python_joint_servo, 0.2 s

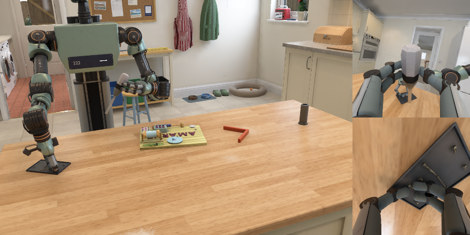R joints 46 2 46 8 -99 166, 612 -224 6, -12 13 -99, -97 -24 8, 6, tips 0 -12 129, 12 11 130, -12 11 130. L joints 1 16 109 115 -60 23, 498 96 295, 35 -89 29, -94 -31 17, 27, tips 0 21 144, 12 -23 146, -12 -23 146. Torso joints 672. Base. Camera 1845 -94 617, -89 29 -34, 32 95 -4
right.servo_j([0.797, 0.029, 0.805, 0.146, -1.720, 2.898])
right.gripper.move(0.006)
right.move_thumb(0.000, -0.012, 0.129)
right.move_index(0.012, 0.011, 0.130)
right.move_middle(-0.012, 0.011, 0.130)
left.servo_j([0.022, 0.275, 1.896, 2.015, -1.050, 0.400])
left.gripper.move(0.027)
left.move_thumb(0.000, 0.021, 0.144)
left.move_index(0.012, -0.023, 0.146)
left.move_middle(-0.012, -0.023, 0.146)
torso.move(0.672)
base.move(0.000, 0.000, 0.000)

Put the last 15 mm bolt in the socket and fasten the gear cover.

right.servo_j([0.798, 0.029, 0.793, 0.145, -1.710, 2.896])
right.move_index(0.012, 0.010, 0.130)
left.servo_j([0.022, 0.274, 1.897, 2.016, -1.049, 0.401])
left.gripper.move(0.013)
left.move_thumb(0.000, -0.009, 0.129)
left.move_index(0.012, 0.003, 0.136)
left.move_middle(-0.012, 0.003, 0.136)
